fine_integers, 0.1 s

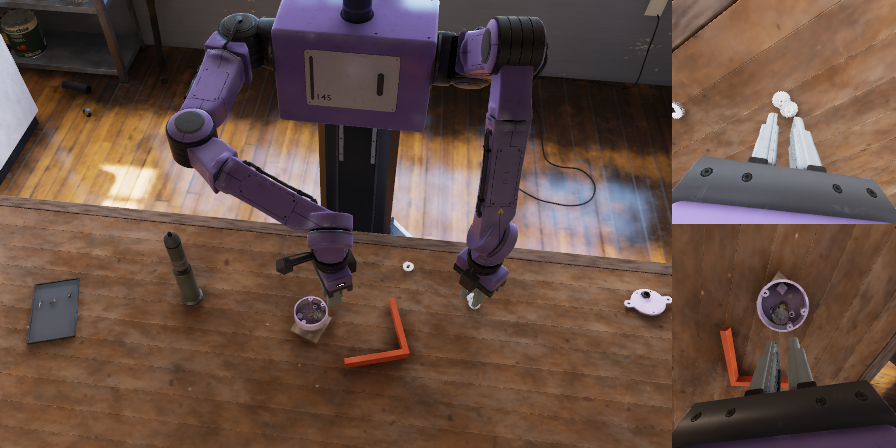R 529 13 858, 0 1 -100, -86 -50 -1, 15. L 458 300 804, 0 0 -100, 64 77 0, 19. Base. Camera 1179 113 1923, -61 -9 -79, -14 99 0
52910,1269,85772,-27171,15613,9,1490,45786,29983,80419,-10603,-29539,44,1889,0,0,0

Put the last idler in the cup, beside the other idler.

52908,1271,85772,-27172,15614,6,1490,46045,30432,80002,-7457,-30487,51,1889,0,0,4
